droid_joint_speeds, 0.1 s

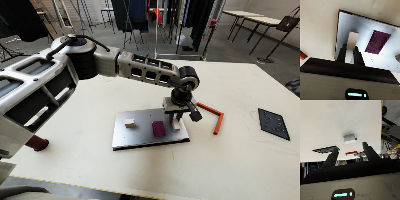R joints 100 90 -136 29 -26 106 46, 217 -647 76, 26 65 -71, -93 38 0, 75. L joints 93 2 -103 90 -86 77 101, 378 -71 51, 0 -1 -100, -22 97 -1, 22. Torso joints 315. Base. Head 6 46. Camera 120 9 429, 69 8 -72, 11 -99 0

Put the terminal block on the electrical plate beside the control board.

[0.00, 0.00, 0.00, 0.00, 0.00, 0.00, 0.00, 0.31, -0.02, -0.02, -0.02, -0.03, -0.02, -0.02, 0.00, 1.00, 0.000, 0.000, 0.000, 0.00, 0.00, 0.00]
